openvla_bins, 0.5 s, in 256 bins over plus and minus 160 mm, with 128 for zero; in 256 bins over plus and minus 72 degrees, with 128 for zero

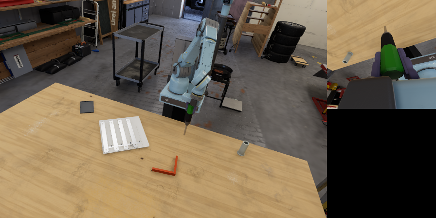R 166 11 1107, -12 80 58, -86 -38 35, 33. Base. Camera 1691, 12 -80 -58

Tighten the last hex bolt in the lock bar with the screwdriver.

36 118 128 131 108 113 1 128 128 128
